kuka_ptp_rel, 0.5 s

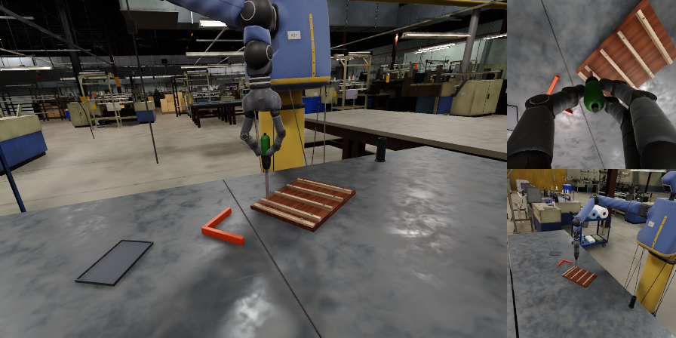R joints 100 55 -123 99 -64 3 61, 733 -449 199, -1 3 -100, 31 95 3, 16, tips 0 -20 176, 15 21 178, -15 14 177. Torso joints 859. Base. Camera 1408 -690 374, -91 27 -31, 30 95 -6

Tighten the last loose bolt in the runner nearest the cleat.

PTP_REL {A1 0.65, A2 -5.46, A3 1.51, A4 -5.10, A5 -1.61, A6 3.40, A7 0.85}
GRIP(0.7)
